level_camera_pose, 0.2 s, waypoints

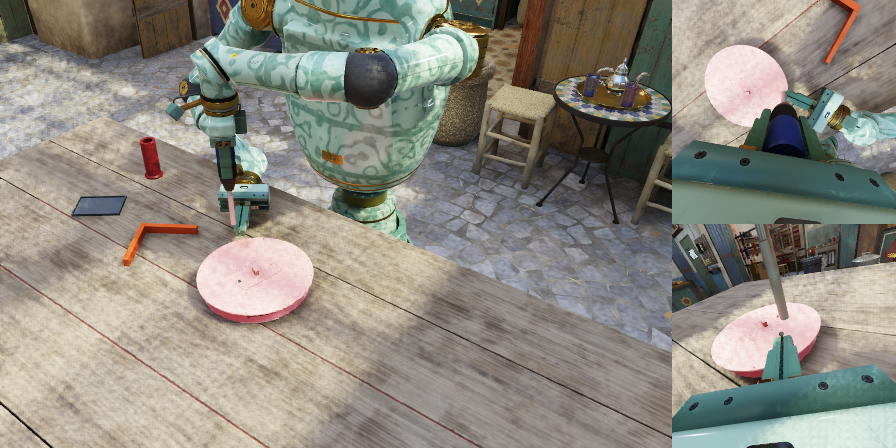R -199 773 1019, 0 19 -98, -100 0 0, 2. L -208 603 1000, -1 100 0, -15 0 99, 37. Base. Camera 836, 1 60 80, 100 -1 0
R450693505500519402400500500002 L448651500499600500485500599037 B500500500

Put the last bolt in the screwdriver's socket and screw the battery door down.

R450693505500519402400500500000 L448651500500600499485501599000
